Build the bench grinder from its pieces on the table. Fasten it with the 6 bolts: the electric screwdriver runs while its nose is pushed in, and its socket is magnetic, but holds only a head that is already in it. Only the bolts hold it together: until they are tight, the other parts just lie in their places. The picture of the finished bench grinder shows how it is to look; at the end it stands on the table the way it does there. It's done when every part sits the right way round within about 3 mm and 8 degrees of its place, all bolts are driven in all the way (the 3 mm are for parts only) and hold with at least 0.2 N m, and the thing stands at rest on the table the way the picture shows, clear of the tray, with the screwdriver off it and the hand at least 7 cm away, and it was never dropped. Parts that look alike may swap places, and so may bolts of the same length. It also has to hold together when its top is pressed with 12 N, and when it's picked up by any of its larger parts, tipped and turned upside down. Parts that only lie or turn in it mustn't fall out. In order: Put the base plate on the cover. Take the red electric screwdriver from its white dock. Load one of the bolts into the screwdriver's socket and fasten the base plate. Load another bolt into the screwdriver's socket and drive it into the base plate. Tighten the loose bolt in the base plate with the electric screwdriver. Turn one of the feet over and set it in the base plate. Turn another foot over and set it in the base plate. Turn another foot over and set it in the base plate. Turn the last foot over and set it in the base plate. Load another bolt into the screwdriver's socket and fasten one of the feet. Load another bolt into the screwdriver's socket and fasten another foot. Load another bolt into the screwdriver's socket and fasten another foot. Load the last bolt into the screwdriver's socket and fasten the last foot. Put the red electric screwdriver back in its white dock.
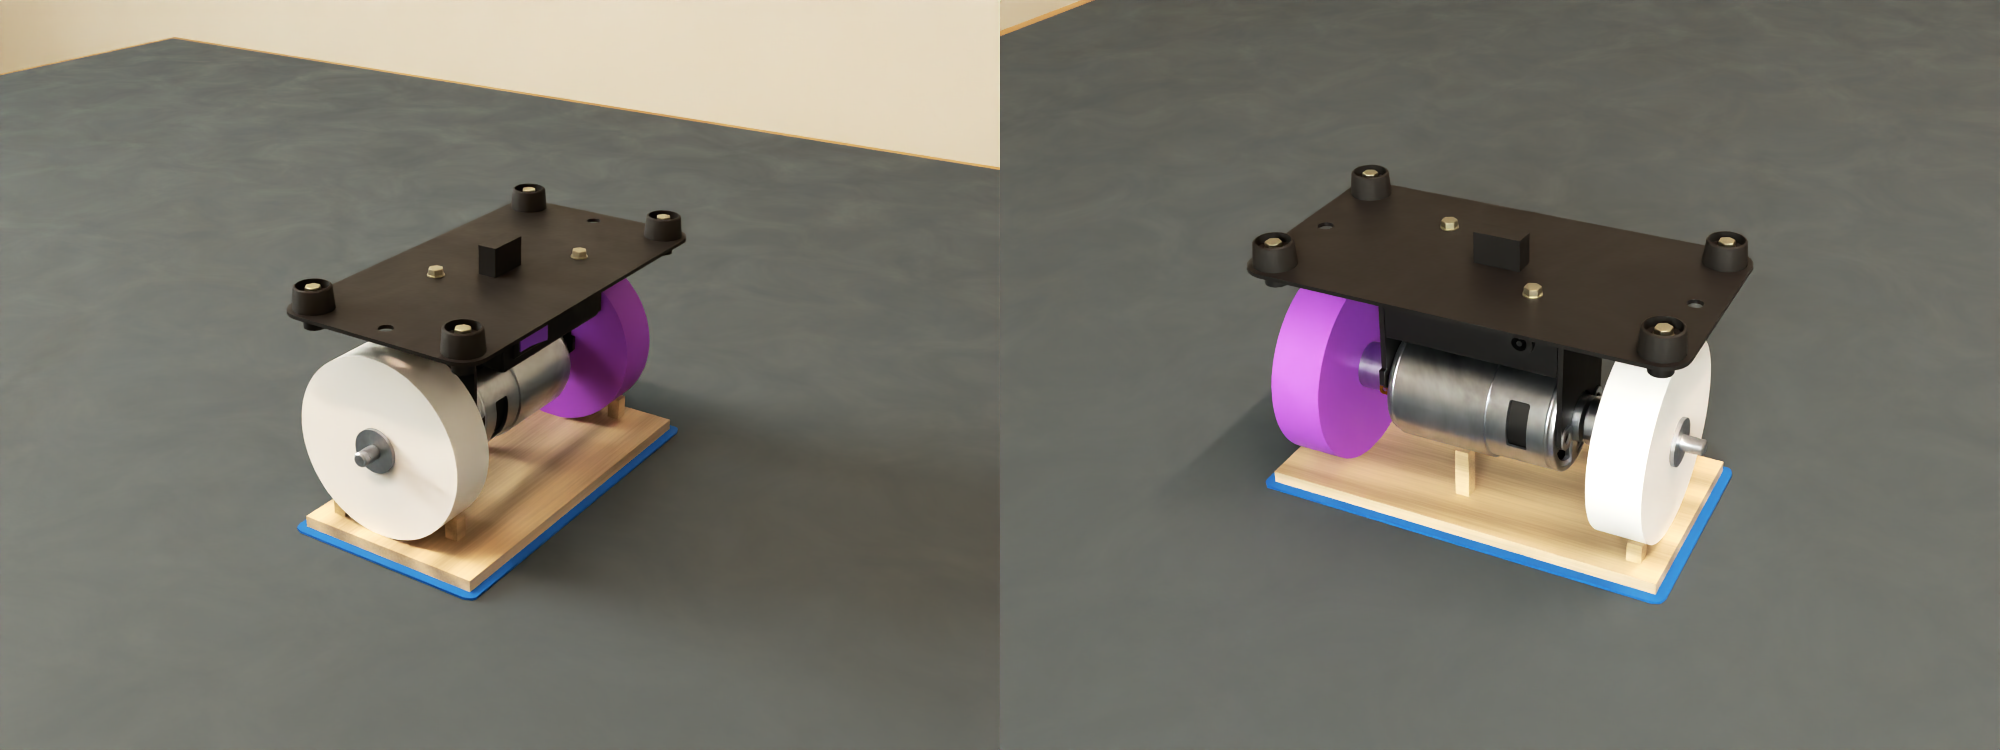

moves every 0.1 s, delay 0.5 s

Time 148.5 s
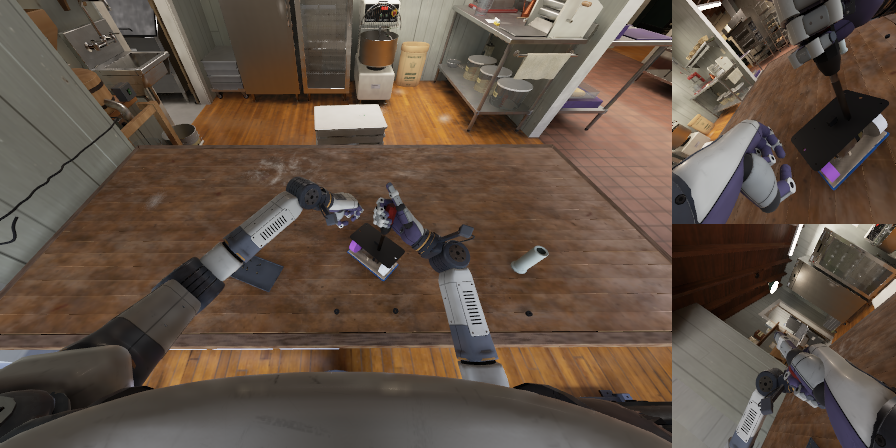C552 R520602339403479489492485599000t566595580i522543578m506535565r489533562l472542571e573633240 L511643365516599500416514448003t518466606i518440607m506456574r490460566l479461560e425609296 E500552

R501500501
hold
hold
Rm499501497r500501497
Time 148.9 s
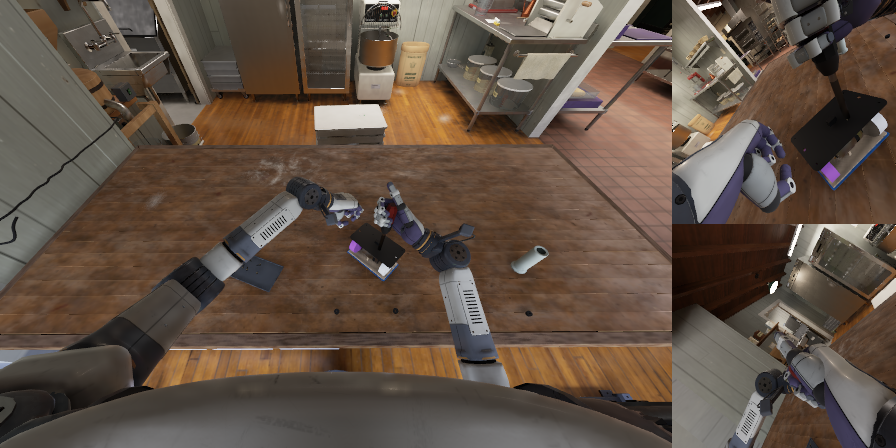C552 R520601339403479489492485599000t566595580i522543578m506535565r489533562l472542571e573633240 L511643365516599500416514448003t518466606i518440607m506456574r490460566l479461560e425609296 E500552

hold
hold
hold
Re495501500
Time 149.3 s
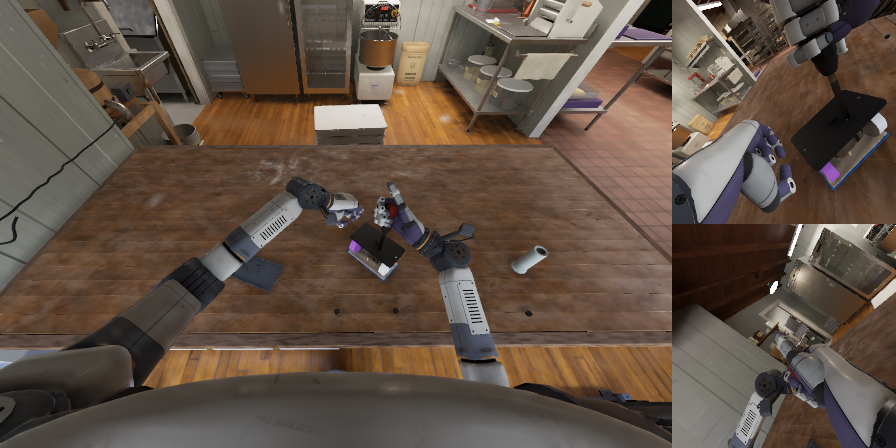C552 R520601340403479489493485599000t567595580i522543578m506535565r489533561l472542571e573633241 L511643365516599500416514448003t518466606i518440607m506456574r490460566l479461560e425609296 E500552

hold
hold
Rm500501497
hold
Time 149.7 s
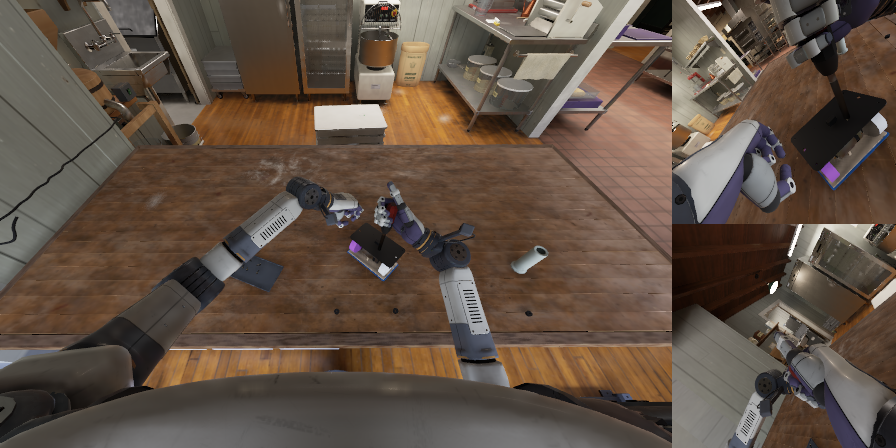C552 R520601340403479489493485599000t567595580i522543578m505535565r489533561l472542571e573633241 L511643365516599500416514448003t518466606i518440607m506456574r490460566l479461560e425609296 E500552

R499501499
R498501498
R498500497
R498500497
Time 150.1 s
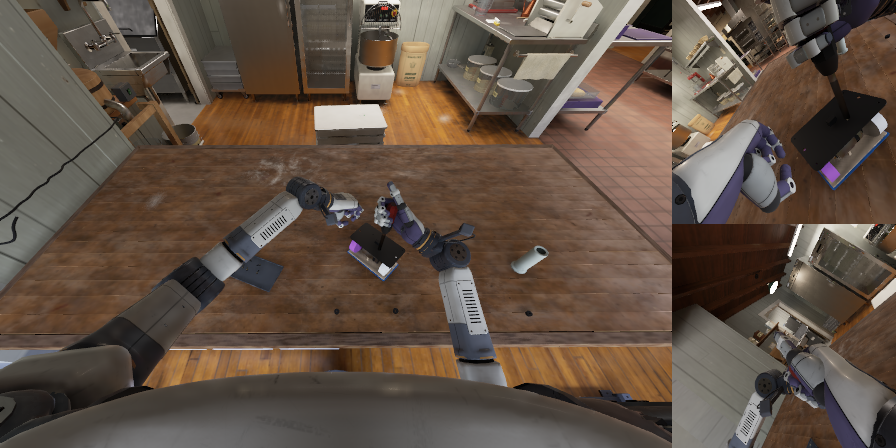C552 R520601340403479490493485599000t567595580i522543578m505535564r489533561l472542571e571633241 L511643365516599500416514448003t518466606i518440607m506456574r490460566l479461560e425609296 E500552

R498501498
R498501498i500499497
hold
Rm500501497
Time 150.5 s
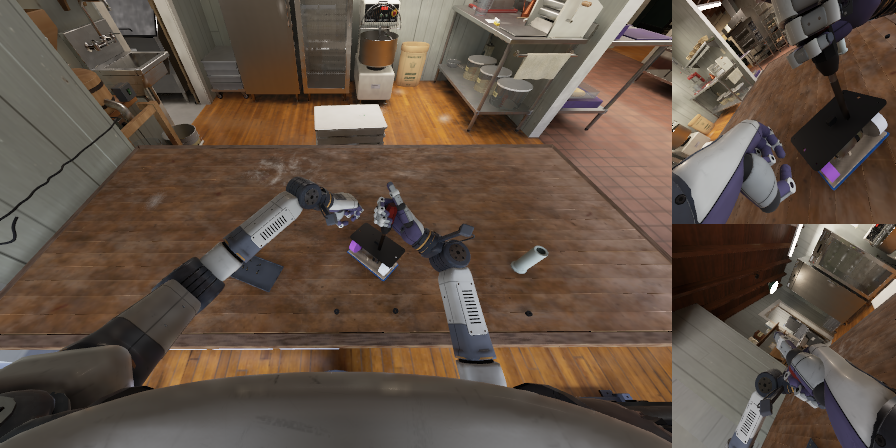C552 R520601339403479489493485599000t567595580i522543578m505535564r489533561l472542571e571634240 L511643365516599500416514448003t518466606i518440607m506456574r490460566l479461560e425609296 E500552

R500500499
Ri500500497
hold
R500501500
